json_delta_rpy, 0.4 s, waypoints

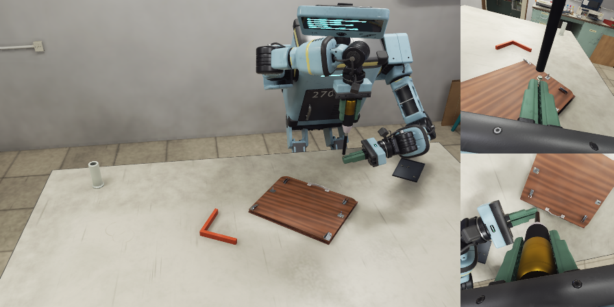R 552 -96 352, 0 0 -100, -3 -100 0, 35. L 548 -83 179, -1 -97 -24, -100 1 -1, 2. Base. Camera 1791 -573 995, -85 6 -52, 8 100 -3

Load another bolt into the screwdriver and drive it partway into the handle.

{"right": {"position": {"x": -0.1, "y": 0.3, "z": 1.0}, "grip": 0.23}, "left": {"position": {"x": 1.8, "y": -0.9, "z": 5.1}, "grip": 0.00}, "base": {"forward": 0.1, "left": -0.2, "turn_left": 0.0}}
